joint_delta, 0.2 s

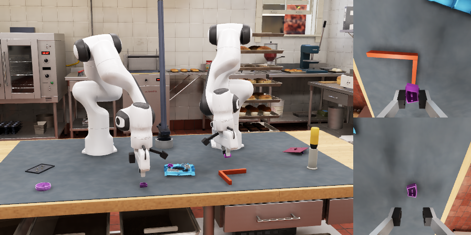R joints -2 31 21 122 -22 30 -59, 592 -164 66, 0 0 -100, 100 7 0, 34. L joints 23 11 -5 145 -13 24 -52, 501 219 106, 5 10 -99, -99 -14 -6, 19. Camera 2123 -259 612, -97 15 -20, 15 99 0

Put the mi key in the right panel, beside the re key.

L539502496495492508633481
